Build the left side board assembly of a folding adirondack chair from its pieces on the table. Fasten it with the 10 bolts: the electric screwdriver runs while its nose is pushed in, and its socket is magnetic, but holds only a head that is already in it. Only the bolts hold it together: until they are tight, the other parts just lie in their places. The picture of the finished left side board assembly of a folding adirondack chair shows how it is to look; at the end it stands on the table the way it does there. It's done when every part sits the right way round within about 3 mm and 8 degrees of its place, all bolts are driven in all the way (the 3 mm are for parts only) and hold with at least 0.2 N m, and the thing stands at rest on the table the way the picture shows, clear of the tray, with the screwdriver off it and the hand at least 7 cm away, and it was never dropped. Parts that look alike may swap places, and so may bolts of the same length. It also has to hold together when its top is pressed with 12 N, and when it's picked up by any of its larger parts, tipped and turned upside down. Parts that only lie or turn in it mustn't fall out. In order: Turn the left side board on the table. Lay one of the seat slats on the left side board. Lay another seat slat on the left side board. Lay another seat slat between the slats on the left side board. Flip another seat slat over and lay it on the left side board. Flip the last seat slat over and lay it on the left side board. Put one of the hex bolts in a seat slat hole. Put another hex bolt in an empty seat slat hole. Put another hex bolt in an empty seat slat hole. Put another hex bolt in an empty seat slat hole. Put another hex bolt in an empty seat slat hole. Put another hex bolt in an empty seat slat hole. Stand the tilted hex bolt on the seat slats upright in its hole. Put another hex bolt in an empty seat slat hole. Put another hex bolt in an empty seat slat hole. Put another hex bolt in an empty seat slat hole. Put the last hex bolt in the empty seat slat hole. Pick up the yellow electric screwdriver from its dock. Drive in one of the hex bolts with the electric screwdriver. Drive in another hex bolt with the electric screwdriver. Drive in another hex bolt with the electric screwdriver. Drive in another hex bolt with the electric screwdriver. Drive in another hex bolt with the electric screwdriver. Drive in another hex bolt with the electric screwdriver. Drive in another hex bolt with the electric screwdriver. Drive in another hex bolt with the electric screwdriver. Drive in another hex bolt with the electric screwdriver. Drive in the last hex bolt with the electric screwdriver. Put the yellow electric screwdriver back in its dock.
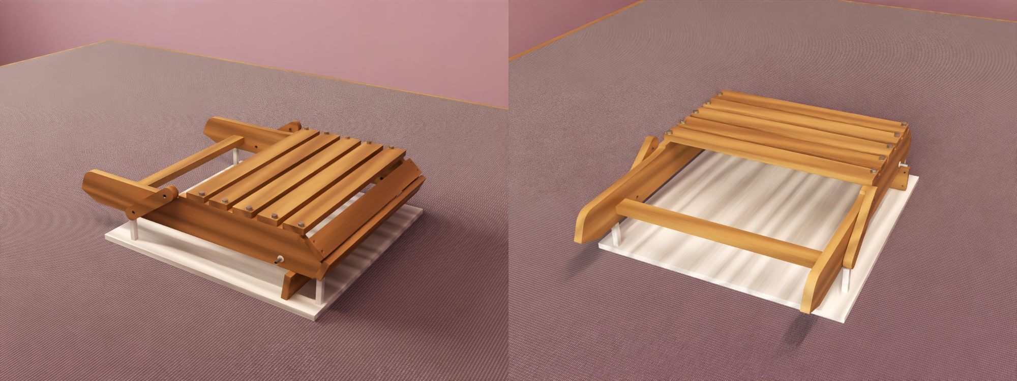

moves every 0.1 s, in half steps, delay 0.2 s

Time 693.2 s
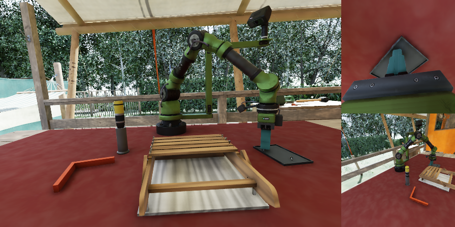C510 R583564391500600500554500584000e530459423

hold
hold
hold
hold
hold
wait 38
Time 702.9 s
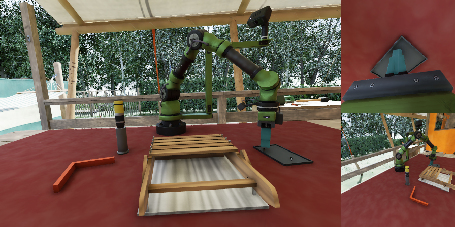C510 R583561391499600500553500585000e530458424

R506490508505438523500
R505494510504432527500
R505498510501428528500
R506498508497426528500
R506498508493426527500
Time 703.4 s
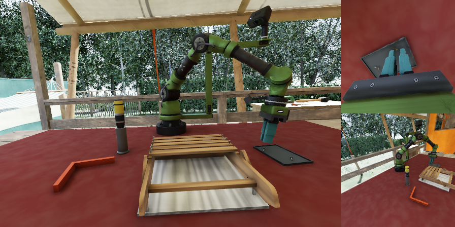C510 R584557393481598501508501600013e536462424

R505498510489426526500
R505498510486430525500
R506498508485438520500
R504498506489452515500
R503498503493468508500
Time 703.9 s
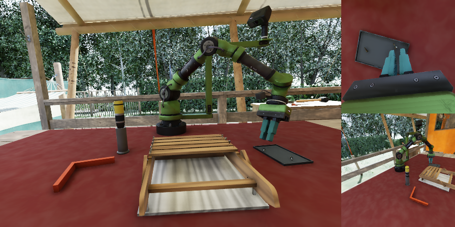C510 R586557395465591478447500585013e544463431

R501498503495482503500
R501500503
hold
hold
hold
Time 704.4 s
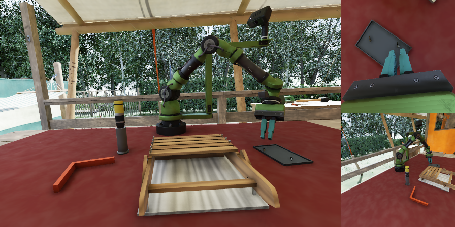C510 R587556396467585458422500562013e545461436

hold
hold
hold
R500500500499500502500
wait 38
R497502495
R494504492497498503500
R488510484492494506500
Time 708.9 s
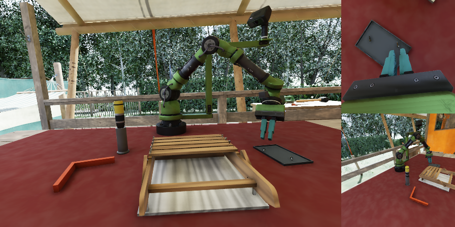C510 R587557396466584458422500563013e546461436

R482514477489492507500e503508490
R481514475489492509500e500512481
R484516478489492509500
R490516484492496506500
R495514490
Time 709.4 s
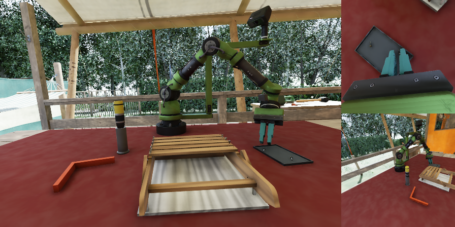C510 R583559391464579451419500559013e546463434

R497510497498498499500
R498508499
R500504500500500500500
hold
hold
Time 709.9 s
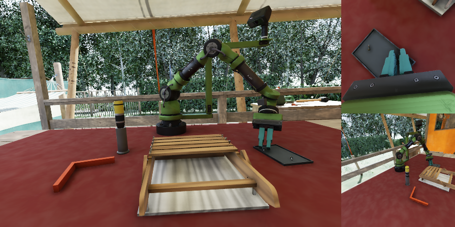C510 R581563389464576447417500556013e547465433

R500498500500500500487
hold
R500500500
hold
hold
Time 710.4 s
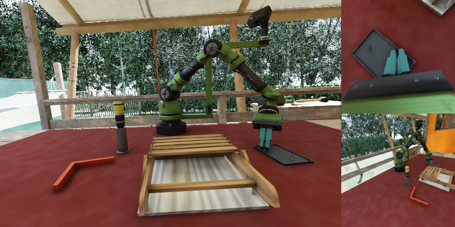C510 R581563389463576447418500557006e548465433

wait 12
R500498500
R500494500500502500500
R498486499503508499500
R492478498506520496500
R487476496509534492500
R481478494511550487500
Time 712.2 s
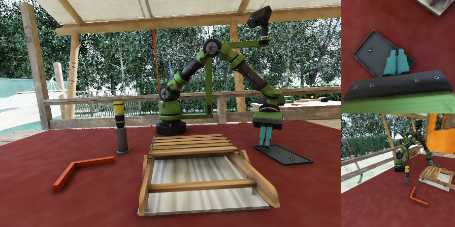C510 R581561389462577450420500560006e547465433

R477482494512562483500
R474484496513570479500
R472486495512572477500
R472486495508572475500
R472486495506572477500
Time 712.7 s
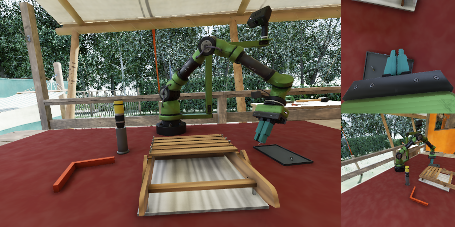C510 R575555388456588481463501593006e542464427

R472486495502572475500e447480481
R474486496497570476500
R473488498493570477500
R473488498491572476500
R473486498488572477500
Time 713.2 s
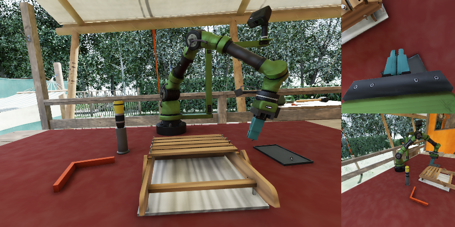C510 R568552387475597507530501595006e528459422

R473486498485572481500
R473488498482572484500
R475488498482572486500
R475486498478572489500
R475486498477572493500
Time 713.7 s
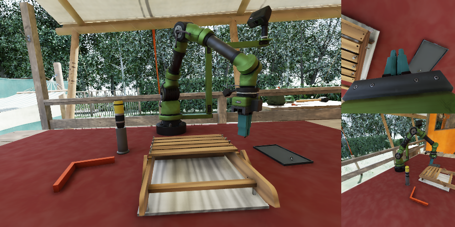C510 R561548386498600501584501555006e516448429

R477486499477572494500
R478486497475572498500
R478488497474572502500
R478488497475572505500
R478488495476572509500
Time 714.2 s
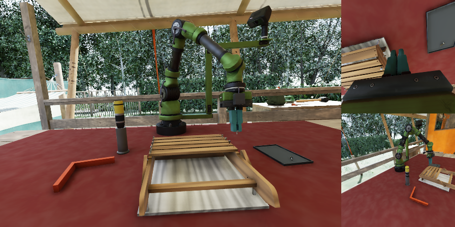C510 R554545385497598479599501490006e515441443

R477488494477574512500
R477488494479574514500
R478488495480572517500
R479490493483572520500
R479494493486572523500e546536462
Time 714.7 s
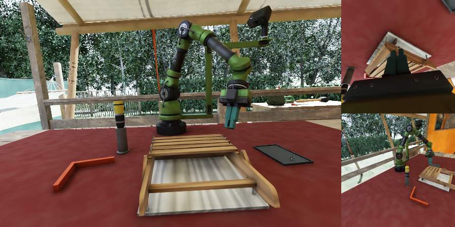C510 R548542384472591470575501434006e522442447

R479500493489568522500
R479506493491562520500
R484512497497548516500
R490514499499532510500
R494514498498516506500
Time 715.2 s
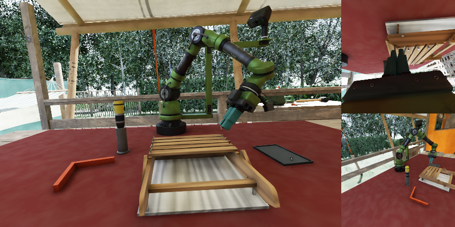C510 R542541383438578491514500401006e535451438

R499512497
R500506500
R500500500500500500500
hold
R500500500
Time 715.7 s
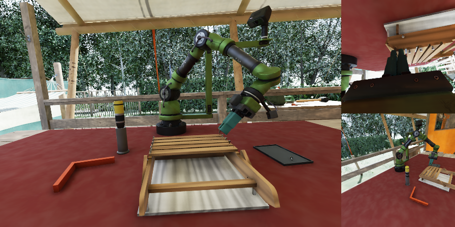C510 R541544382435576497504500400006e539456434

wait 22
R500502500
R503506499
R503508499
R500508500
R498508499
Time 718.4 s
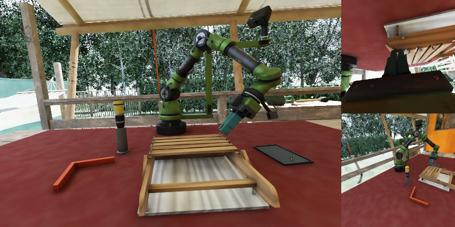C510 R542544382435576497504500400006e539457434

R500508500
hold
hold
hold
hold
